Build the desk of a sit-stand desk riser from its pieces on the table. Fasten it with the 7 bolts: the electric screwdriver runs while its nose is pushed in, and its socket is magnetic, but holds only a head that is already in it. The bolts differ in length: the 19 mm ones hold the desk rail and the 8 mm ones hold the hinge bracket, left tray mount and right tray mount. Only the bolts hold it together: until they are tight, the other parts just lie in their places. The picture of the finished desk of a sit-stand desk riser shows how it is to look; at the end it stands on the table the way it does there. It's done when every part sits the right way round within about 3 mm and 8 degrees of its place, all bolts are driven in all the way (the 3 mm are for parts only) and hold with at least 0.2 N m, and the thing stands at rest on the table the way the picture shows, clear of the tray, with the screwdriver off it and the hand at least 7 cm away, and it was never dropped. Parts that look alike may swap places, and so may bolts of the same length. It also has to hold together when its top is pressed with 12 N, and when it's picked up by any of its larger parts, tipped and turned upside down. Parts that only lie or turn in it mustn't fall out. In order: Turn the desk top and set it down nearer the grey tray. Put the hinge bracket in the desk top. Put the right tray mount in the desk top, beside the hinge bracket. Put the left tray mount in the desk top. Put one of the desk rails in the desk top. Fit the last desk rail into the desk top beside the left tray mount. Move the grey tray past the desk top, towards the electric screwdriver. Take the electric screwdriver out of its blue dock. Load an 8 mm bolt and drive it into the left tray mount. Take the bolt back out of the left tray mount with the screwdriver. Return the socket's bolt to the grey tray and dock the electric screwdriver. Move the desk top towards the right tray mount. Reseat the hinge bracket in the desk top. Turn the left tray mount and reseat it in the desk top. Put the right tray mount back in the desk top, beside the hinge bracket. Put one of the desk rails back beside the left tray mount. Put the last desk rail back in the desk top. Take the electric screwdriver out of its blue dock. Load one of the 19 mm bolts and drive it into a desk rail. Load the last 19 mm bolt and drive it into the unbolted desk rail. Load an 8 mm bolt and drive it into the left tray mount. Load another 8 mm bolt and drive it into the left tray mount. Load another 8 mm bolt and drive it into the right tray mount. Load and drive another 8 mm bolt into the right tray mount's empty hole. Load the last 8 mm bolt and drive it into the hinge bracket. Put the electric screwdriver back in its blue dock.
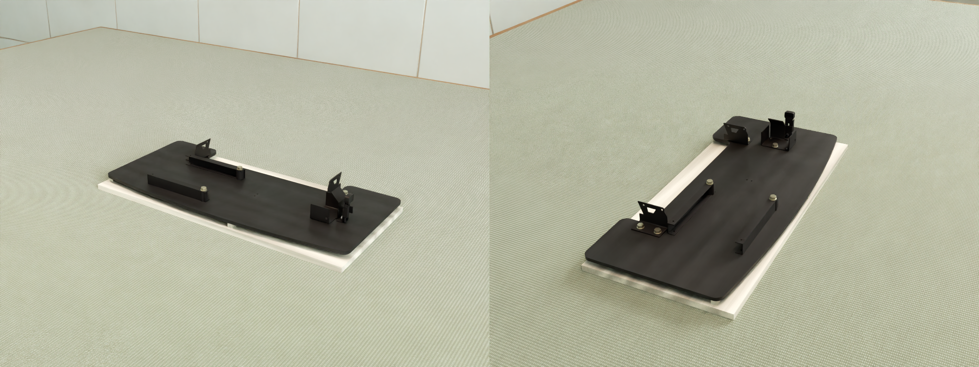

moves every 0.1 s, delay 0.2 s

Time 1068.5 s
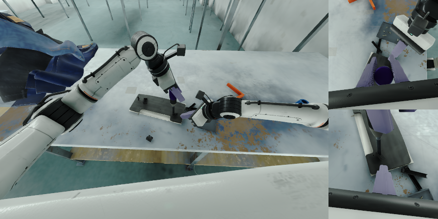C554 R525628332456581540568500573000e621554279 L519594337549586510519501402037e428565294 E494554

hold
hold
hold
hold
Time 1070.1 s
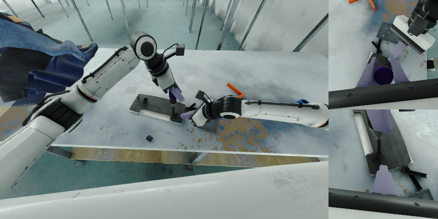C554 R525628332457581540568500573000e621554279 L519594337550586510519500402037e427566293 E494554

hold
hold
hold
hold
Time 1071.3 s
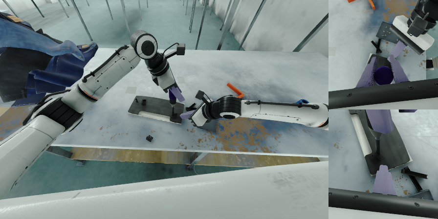C554 R524628332456581540568500574000e621554279 L519594337549587509519500402037e428565293 E494554

hold
hold
hold
hold
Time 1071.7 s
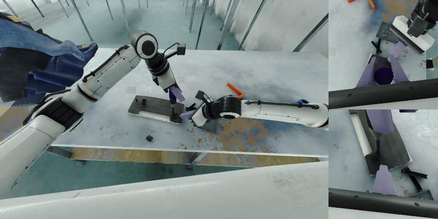C554 R524628332456581540568500574000e621554279 L519594337550586509519500402037e428565293 E494554

hold
hold
hold
hold
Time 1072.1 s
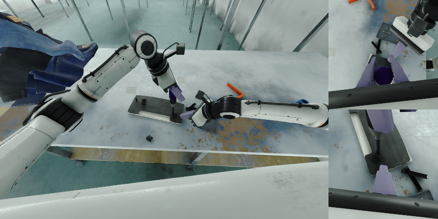C554 R524628332456581540568500574000e621554279 L519594337550586509519500402037e428565293 E494554

hold
hold
hold
hold
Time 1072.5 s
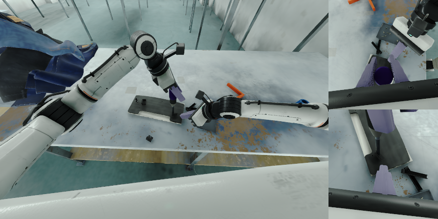C554 R524628332456581540568500574000e621554279 L519594337551586509519500402037e428566293 E494554

hold
hold
hold
hold
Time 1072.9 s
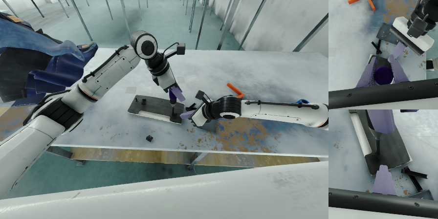C554 R524628332456581540568500574000e621554279 L519594337550586509519500402037e428565293 E494554

hold
hold
hold
hold
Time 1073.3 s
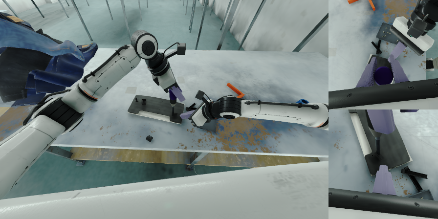C554 R524628332456581540568500574000e620554279 L519594337550586510519500402037e428565294 E494554

hold
hold
hold
hold
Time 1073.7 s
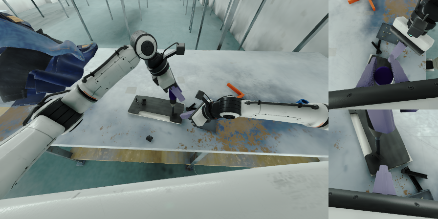C554 R524628332456581540568500574000e621554279 L519594337550586509519500402037e428565293 E494554

hold
hold
hold
hold
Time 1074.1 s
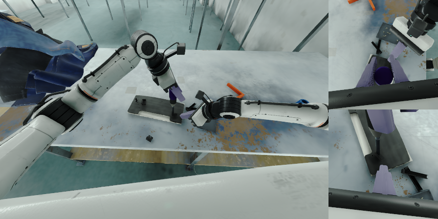C554 R524628332456580540568500574000e620554279 L519594337550586510519500402036e428565293 E494554

hold
hold
hold
hold
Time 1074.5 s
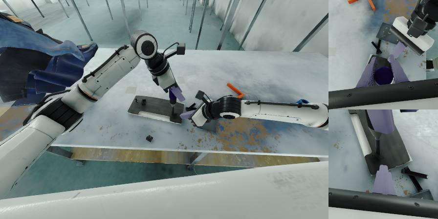C554 R524628332456580540568500574000e621554279 L519594337550586509519500402037e428565293 E494554

hold
hold
hold
hold
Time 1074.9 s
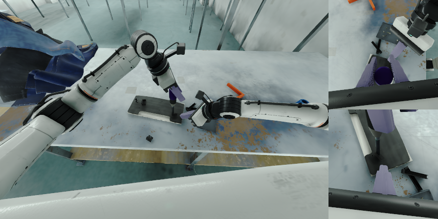C554 R524628332456580540568500574000e621554279 L519594337550586509519500402037e428565293 E494554

hold
hold
hold
hold
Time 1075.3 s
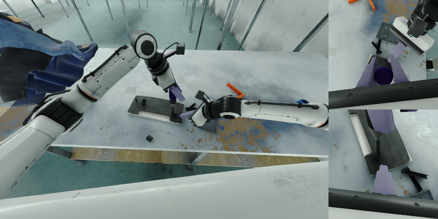C554 R524628332456580540568500574000e621554279 L519594337550586509519500402037e428565293 E494554

hold
hold
hold
hold
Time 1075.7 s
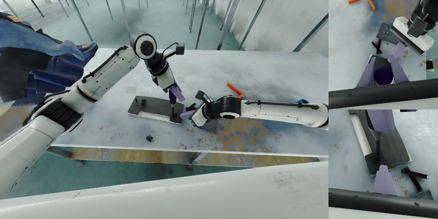C554 R524628332456580540568500574000e621554279 L519594337551586509519500402037e428566293 E494554

hold
hold
hold
hold
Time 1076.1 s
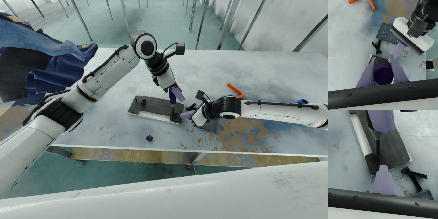C554 R524628332456580540568500574000e620554279 L519594337551586509519500402037e428565293 E494554

hold
hold
L498499501
L498500502
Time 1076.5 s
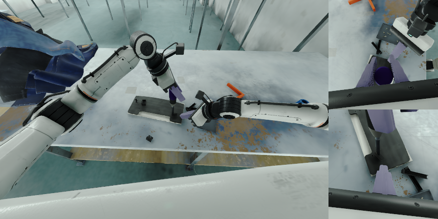C554 R524628332456580540568500574000e621554279 L519594337551586509519500402037e428566293 E494554

L498501501
L498502501
hold
hold
